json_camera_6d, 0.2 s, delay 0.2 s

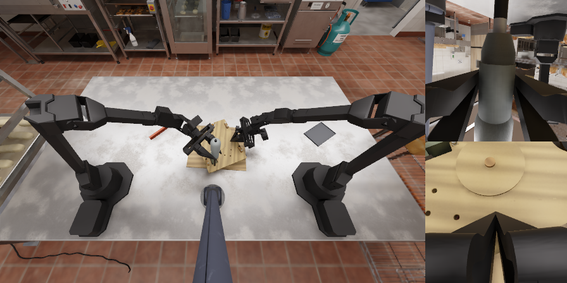R 99 -4 699, -58 43 69, -4 -86 50, 0. L 15 49 534, 75 64 -16, 65 -66 38, 29. Head 0 60. Camera 1412, 0 -50 -87
{"right": {"position": [0.099, -0.004, 0.699], "rotation": [-0.816, -0.258, -0.517, -0.045, -0.864, 0.501], "gripper": 0.000}, "left": {"position": [0.015, 0.049, 0.534], "rotation": [-0.140, 0.386, 0.912, 0.645, -0.663, 0.380], "gripper": 0.029}, "head": [0.001, 1.046]}

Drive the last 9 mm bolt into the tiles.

{"right": {"position": [0.099, -0.004, 0.699], "rotation": [-0.816, -0.258, -0.517, -0.044, -0.865, 0.500], "gripper": 0.000}, "left": {"position": [0.015, 0.048, 0.535], "rotation": [-0.141, 0.390, 0.910, 0.643, -0.663, 0.384], "gripper": 0.019}, "head": [0.001, 1.046]}
